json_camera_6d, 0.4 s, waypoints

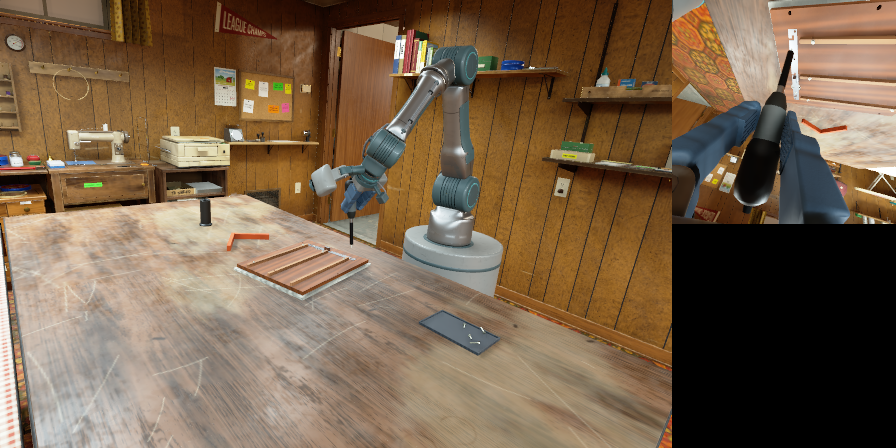R 32 -52 1124, -37 54 76, -84 16 -52, 30. Base. Camera 1213, 7 -96 -28
{"arm": {"position": [0.032, -0.052, 1.124], "rotation": [0.397, 0.828, -0.397, -0.842, 0.157, -0.516], "gripper": 0.030}, "base": [0.000, 0.000, 0.000]}

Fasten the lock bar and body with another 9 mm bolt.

{"arm": {"position": [0.011, -0.046, 1.157], "rotation": [0.281, 0.871, -0.404, -0.890, 0.079, -0.448], "gripper": 0.021}, "base": [0.000, 0.000, 0.000]}
